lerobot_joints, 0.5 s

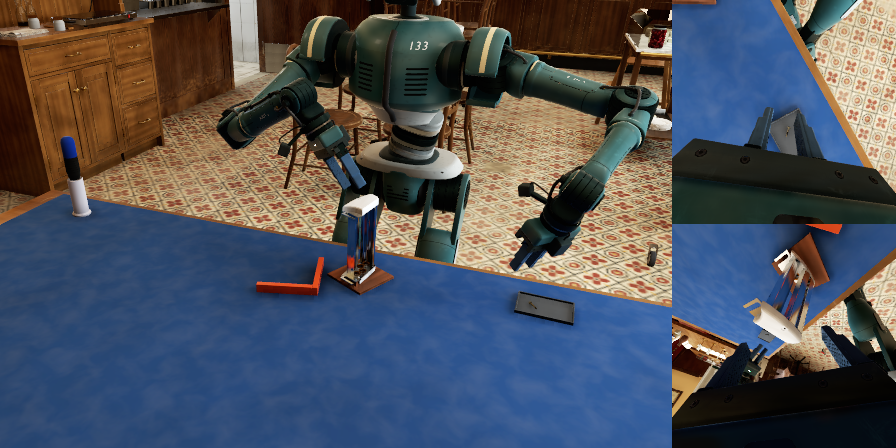R joints 55 23 -52 108 79 -87 114, 405 23 222, -4 57 -82, -70 -60 -39, 100. L joints 56 77 -74 93 -74 81 -117, 362 389 99, -22 -37 -90, -79 60 -5, 31. Torso joints 402. Base. Camera 1423 456 670, -81 -37 -44, -42 91 1
{"right_j1.pos": 54.6, "right_j2.pos": 23.4, "right_j3.pos": -51.9, "right_j4.pos": 108.4, "right_j5.pos": 78.6, "right_j6.pos": -86.5, "right_j7.pos": 113.8, "right_grip.pos": 90, "left_j1.pos": 56.5, "left_j2.pos": 77.1, "left_j3.pos": -73.9, "left_j4.pos": 93.2, "left_j5.pos": -73.5, "left_j6.pos": 81.4, "left_j7.pos": -117.1, "left_grip.pos": 28, "t1.pos": 402.1, "forward.pos": 0.0, "left.pos": 0.0, "turn_left.pos": 0.0}

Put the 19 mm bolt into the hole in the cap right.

{"right_j1.pos": 33.1, "right_j2.pos": 33.1, "right_j3.pos": -40.4, "right_j4.pos": 120.1, "right_j5.pos": 75.6, "right_j6.pos": -68.1, "right_j7.pos": 131.3, "right_grip.pos": 90, "left_j1.pos": 51.5, "left_j2.pos": 75.1, "left_j3.pos": -77.1, "left_j4.pos": 91.5, "left_j5.pos": -83.4, "left_j6.pos": 73.7, "left_j7.pos": -119.5, "left_grip.pos": 28, "t1.pos": 402.8, "forward.pos": 0.1, "left.pos": -0.1, "turn_left.pos": 0.0}
